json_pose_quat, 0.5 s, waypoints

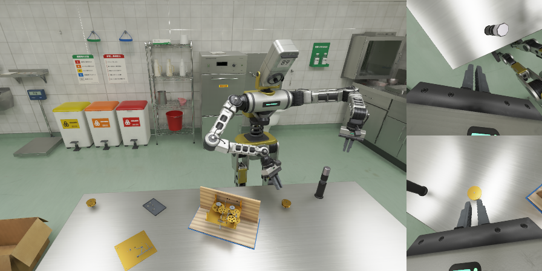R 427 -85 877, 55 29 -78, 43 -90 -3, 14. L 430 298 1055, 0 -1 -100, -77 -64 1, 7. Base. Camera 1222 -718 1650, -87 22 -44, 25 97 0
{"right": {"position": [0.427, -0.085, 0.877], "rotation": [0.086, -0.922, -0.206, -0.318], "gripper": 0.014}, "left": {"position": [0.430, 0.298, 1.055], "rotation": [0.004, 0.906, -0.422, -0.001], "gripper": 0.007}, "base": [0.000, 0.000, 0.000]}

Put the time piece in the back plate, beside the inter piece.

{"right": {"position": [0.447, -0.077, 0.844], "rotation": [0.088, -0.916, -0.238, -0.311]}, "left": {"gripper": 0.008}}
